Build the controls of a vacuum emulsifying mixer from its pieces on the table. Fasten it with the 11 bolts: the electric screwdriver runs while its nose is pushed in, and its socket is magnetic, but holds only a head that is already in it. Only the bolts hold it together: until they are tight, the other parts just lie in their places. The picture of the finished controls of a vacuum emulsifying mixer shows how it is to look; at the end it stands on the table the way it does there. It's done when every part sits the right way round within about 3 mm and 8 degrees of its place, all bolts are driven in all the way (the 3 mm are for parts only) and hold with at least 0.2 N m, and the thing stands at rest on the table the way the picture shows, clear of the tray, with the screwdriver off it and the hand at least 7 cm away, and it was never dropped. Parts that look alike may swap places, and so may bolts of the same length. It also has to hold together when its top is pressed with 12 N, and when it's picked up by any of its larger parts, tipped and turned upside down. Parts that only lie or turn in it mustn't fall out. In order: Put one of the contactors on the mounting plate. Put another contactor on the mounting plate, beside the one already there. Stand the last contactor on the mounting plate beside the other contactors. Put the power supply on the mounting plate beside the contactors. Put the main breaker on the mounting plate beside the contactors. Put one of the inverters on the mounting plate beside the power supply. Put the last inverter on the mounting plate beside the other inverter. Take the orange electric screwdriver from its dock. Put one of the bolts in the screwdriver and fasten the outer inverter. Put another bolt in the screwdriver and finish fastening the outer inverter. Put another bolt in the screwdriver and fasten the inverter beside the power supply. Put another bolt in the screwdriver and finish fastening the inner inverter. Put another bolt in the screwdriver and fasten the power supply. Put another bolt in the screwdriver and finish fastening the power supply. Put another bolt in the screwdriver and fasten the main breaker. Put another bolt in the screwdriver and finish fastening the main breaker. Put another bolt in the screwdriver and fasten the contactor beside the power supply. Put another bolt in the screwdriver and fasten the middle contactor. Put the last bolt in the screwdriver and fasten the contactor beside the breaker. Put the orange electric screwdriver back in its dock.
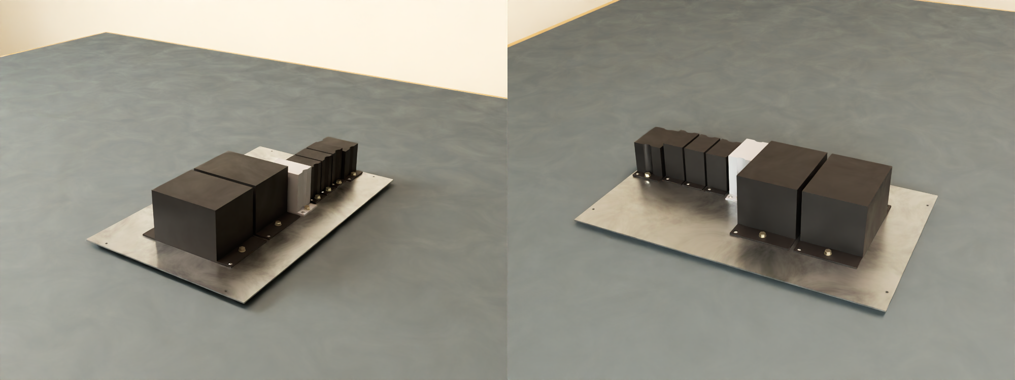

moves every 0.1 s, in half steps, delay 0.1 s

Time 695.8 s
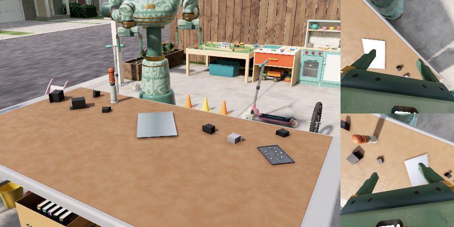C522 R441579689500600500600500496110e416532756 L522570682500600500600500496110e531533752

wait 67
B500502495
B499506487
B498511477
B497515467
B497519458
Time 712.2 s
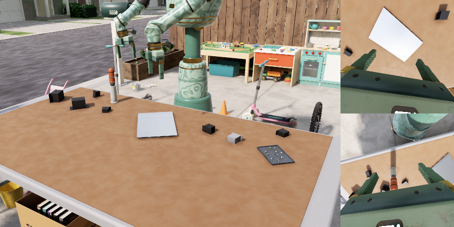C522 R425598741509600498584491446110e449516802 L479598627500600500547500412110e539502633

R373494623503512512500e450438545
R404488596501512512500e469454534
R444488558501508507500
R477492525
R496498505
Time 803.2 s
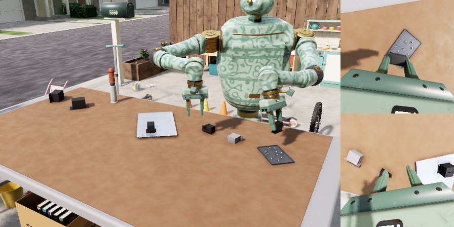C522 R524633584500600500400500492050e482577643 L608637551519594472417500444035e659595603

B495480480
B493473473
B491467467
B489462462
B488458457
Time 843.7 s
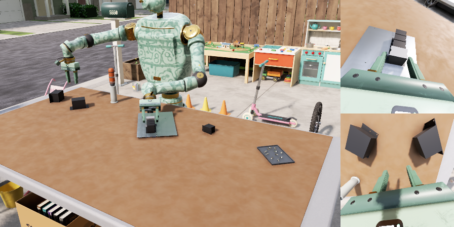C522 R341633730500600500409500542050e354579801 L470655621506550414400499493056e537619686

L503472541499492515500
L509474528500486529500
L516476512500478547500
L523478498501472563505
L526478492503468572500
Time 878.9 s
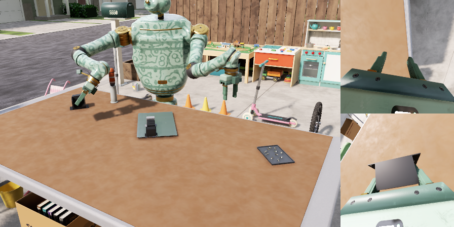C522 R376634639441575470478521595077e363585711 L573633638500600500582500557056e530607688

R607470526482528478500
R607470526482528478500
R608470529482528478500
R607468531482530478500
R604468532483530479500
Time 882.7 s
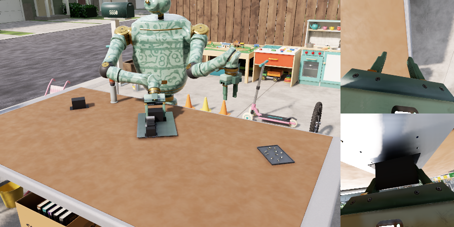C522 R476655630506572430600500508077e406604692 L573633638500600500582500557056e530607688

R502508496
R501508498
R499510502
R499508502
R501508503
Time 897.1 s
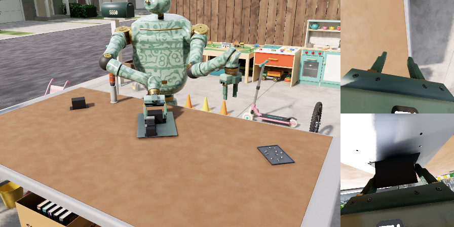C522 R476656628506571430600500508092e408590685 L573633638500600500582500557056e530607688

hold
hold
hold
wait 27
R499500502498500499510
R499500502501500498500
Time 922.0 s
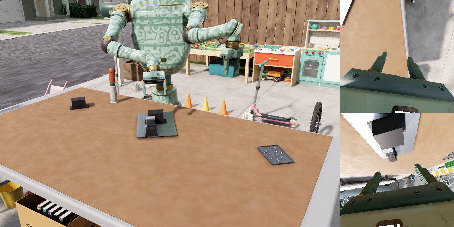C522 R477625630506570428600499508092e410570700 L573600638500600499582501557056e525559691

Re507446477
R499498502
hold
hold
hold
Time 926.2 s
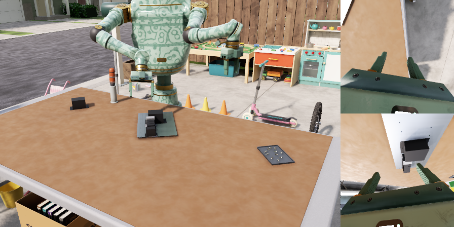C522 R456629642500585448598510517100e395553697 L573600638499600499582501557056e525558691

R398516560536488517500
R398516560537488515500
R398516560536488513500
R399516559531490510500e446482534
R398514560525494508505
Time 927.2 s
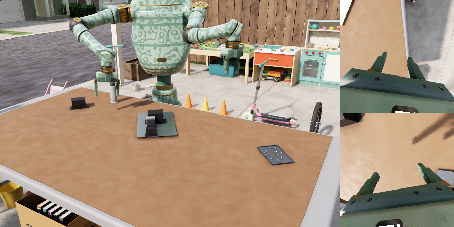C522 R404636672491599491593511536102e363545719 L573600638499600499582501557056e525558691

R404514558507504494500
R401516555505504494500
R399516554504504495500
R403514556504502495500
R407512556507502494500
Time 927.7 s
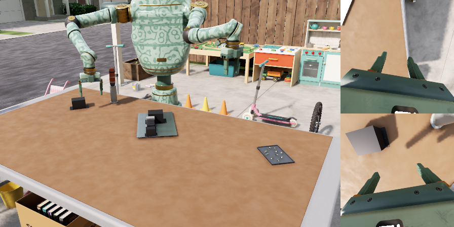C522 R378640686496600496594505533102e351543740 L573600638499600499582501557056e525558691

R417510549506504496500
R429510542504504497500
R451508530
R469504519503500499500
R485500508503500499500
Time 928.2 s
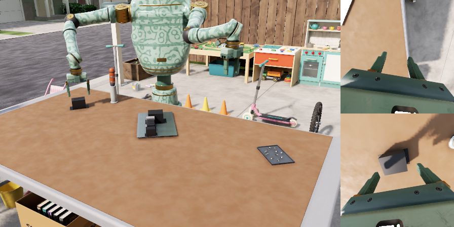C522 R358643698500600499595500531102e347542752 L573600638499600499582501557056e525558691

hold
hold
hold
hold
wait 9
R499504502
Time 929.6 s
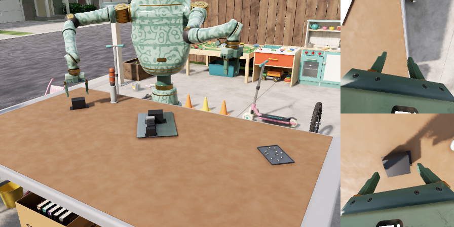C522 R356643698500600501595500531102e347541753 L573600638500600499582501557056e525559691

R500514500
R501526498
R501540498e507510472
R500548500500498500500
R499550497
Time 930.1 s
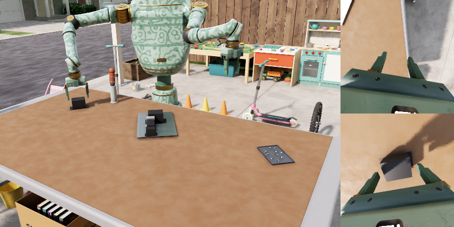C522 R356650698500600501595500531102e347543749 L573600638500600499582501557056e525559691

R500546500
R502534501
R502522501
hold
hold
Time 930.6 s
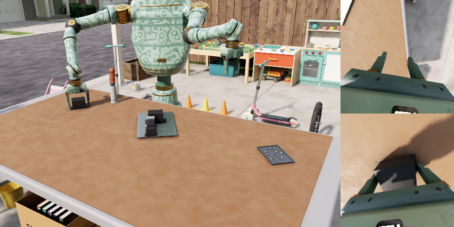C522 R357660698500600501595499532102e350548743 L573600638500600499582501557056e525559691

hold
R500498500498500499460
R500498500498500499460
R501500503500500500460
R502500501500500500490
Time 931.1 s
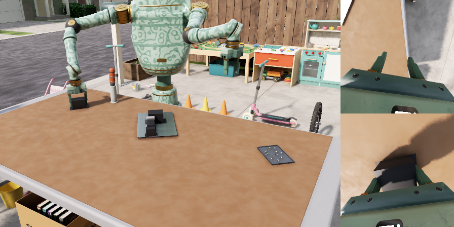C522 R356660698500600500595500532077e350548743 L573600638500600499582501557056e525559691

R502500501500500500490
R502500501500500500490
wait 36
R499496502
R499488502
R500474500
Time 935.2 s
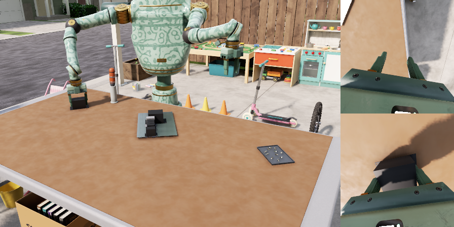C522 R356659698500600500595500532077e350548743 L573600638500600499582501557056e525559691

R500450500
R500430500
R502412496
R507404494
R519410489
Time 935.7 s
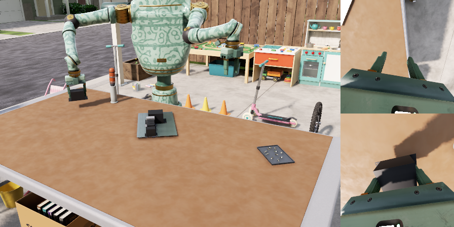C522 R357643697500600500595500532077e347542751 L573600638500600499582501557056e525559691

R535426486500502500500
R555448477502504501500
R573468473502506501500e506494463
R590482463500506500500
R599490459
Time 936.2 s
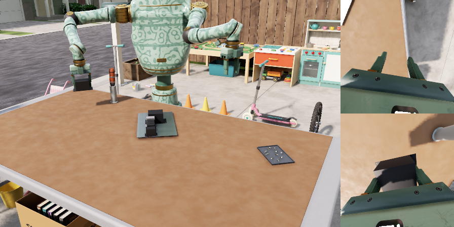C522 R369629692500600500596500528077e346539752 L573600638500600499582501557056e525559691

R600496457501504498500
R601494455501506498500
R602492458498506499500
R606492459498506499500e544500417
R603494460498506499500
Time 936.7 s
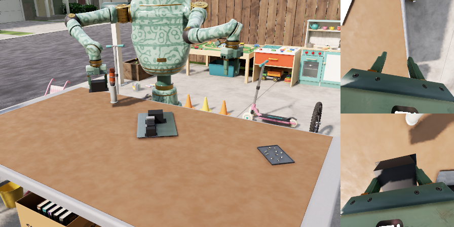C522 R396628681500600500597500524077e353540733 L573600638500600499582501557056e525559691

R599496459500506500500
R598498462500506500500
R600498461498506499500
R600500461498506499500
R603500460
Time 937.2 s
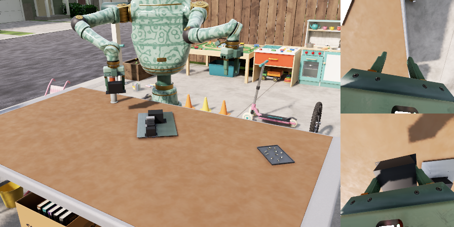C522 R422628670500600500598500518077e368542712 L573600638500600499582501557056e525558691

R603500460500504500500
R602498458498506499500
R602496458498506499500e589504452
R601494459498506499500
R599494459498506499500
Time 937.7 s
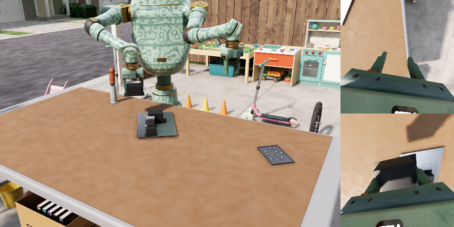C522 R449629660500600500599500513077e391544697 L573600638500600499582501557056e525558691

R597494459498506499500
R588496464498504499500
R574500469498504499500
R553514476
R534530485498502499500
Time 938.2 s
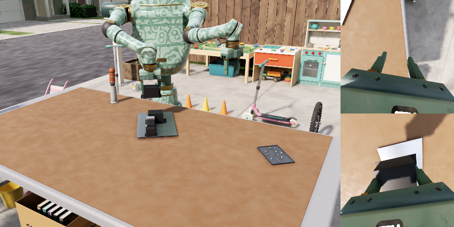C522 R472629650500600500600500509077e415547691 L573600638500600499582501557056e525559691

R517548492
R505560498
R498566499500500500500
R496566500
R497566501
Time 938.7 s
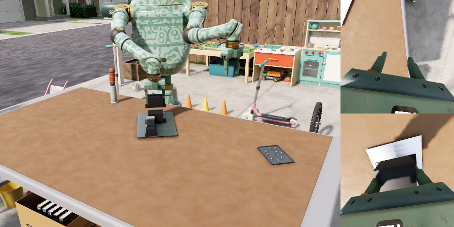C522 R475643649500600500600500508077e426557693 L573600638500600499582501557056e525559691

R497560501
R496544500
R496526500
R496510500
hold
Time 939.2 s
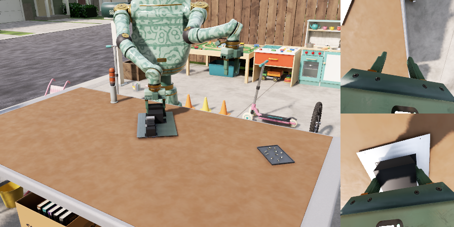C522 R475655649500600500600500508077e433566697 L573600638500600499582501557056e525559691

hold
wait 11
R500500500
R500502496499500502500
R498506495
R499508497
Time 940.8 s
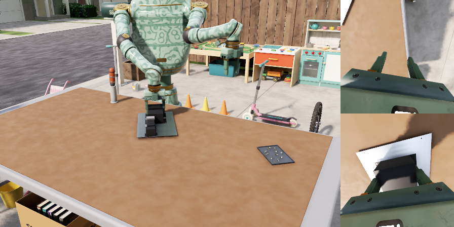C522 R475656649500600500600500508077e434567698 L573600638500600499582501557056e525559691

R500508500
R500506500
R500504500
R500506500
hold
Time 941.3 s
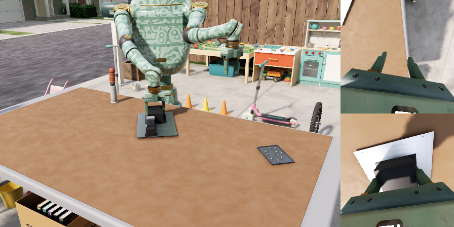C522 R475658648500600500600500508077e436568699 L573600638500600499582501557056e525559691

hold
R500504500
hold
hold
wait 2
Re500524513
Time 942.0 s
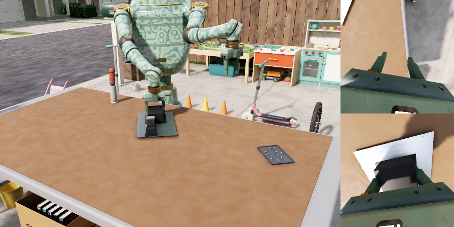C522 R475658648500600500600500508077e436568699 L573600638500600499582501557056e525559691

hold
hold
R500504500
hold
hold
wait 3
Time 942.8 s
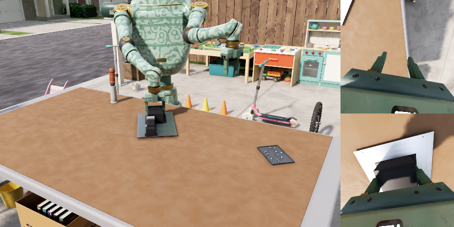C522 R475658648500600500600500508077e435571700 L573600638500600499582501557056e525559691

hold
hold
R500500500
R500500500498502504515
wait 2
R499500502500500500500
hold
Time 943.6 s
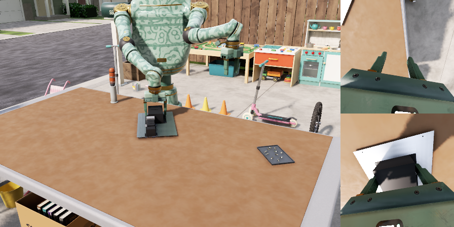C522 R475658648499600499600501508092e436571700 L573600638499600499582501557056e525559691

hold
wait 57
R500496500
R500486500
R500474500
R499456502
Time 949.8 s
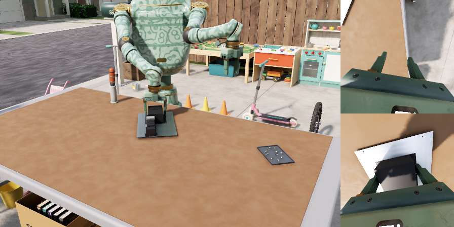C522 R475656648499600499600501508092e434571700 L573600638499600499582501557056e525559691

R495442502
R482440505500504500500
R467446509500508500495
R446460516500512500500
R427470523503516499495e409476501
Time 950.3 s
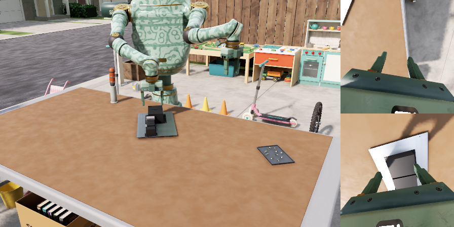C522 R470642649499600498600501504087e422565696 L573600638499600499582501557056e525559691

R410476526503520499500
R400476528503522499495
R396478528502522501500
R397478526502522501495
R399478527502522501500
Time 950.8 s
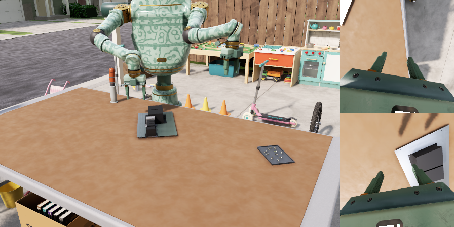C522 R447636655500600499599500486073e396559699 L573600638499600500582501557056e525559691

R398476529503522499495
R398474529503522499500
R398474529502524501500
R398476529502524501500
R398478529500522500500
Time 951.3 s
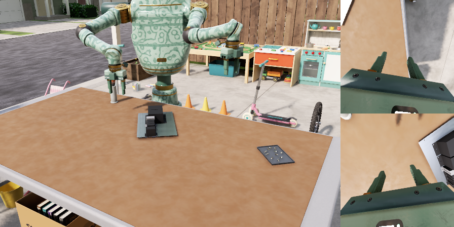C522 R420630662500600500594500467068e374553710 L573600638499600499582501557056e525559691

R398478529500522500500
R403480527503522499500
R416482522503518499500
R435486516502514501500
R457490511500510500500
